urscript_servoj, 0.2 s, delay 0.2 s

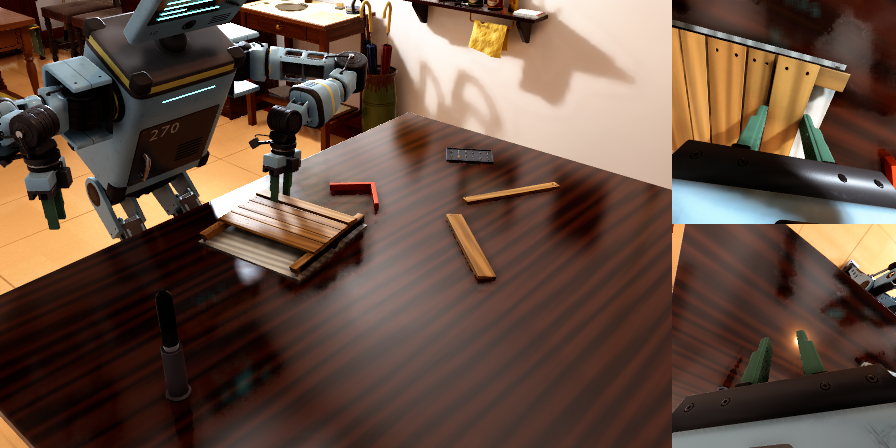R joints 105 100 -60 124 101 -101 -20, 329 -482 209, 0 0 -100, -71 71 0, 33. L joints 117 40 -101 128 -101 73 -82, 382 111 52, 2 -15 -99, -15 98 -15, 43. Torso joints 360. Base. Camera 1610 -1023 920, -58 64 -50, 74 67 0
servoj([1.8306, 1.7471, -1.0470, 2.1588, 1.7573, -1.7541, -0.3457]) # right
rq_move(178) # right
servoj([2.0346, 0.7056, -1.7546, 2.2415, -1.7702, 1.2714, -1.4302]) # left
rq_move(155) # left
set_torso([0.360])
set_base([0.000, 0.000, 0.0000])

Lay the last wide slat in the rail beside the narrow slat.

rq_move(120) # left
